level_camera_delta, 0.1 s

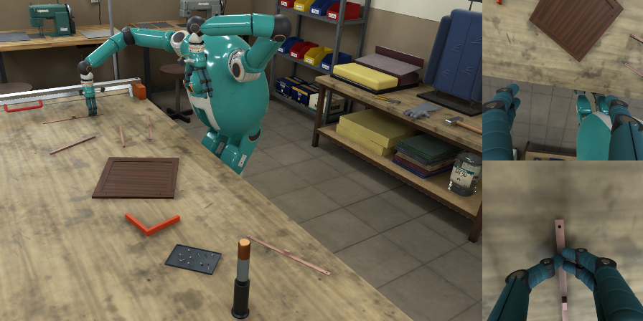R -735 874 2117, 3 100 -5, 53 -6 -85, 0, tips 0 -7 142, 12 7 144, -12 7 144. L -146 550 1623, 0 100 0, -63 0 78, 126, tips 0 75 145, 12 -74 147, -12 -74 147. Base. Camera 890, 2 47 88, 100 -5 0

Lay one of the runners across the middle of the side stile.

R500482500t500514492i500490495m500490495 L500500500 B500500500
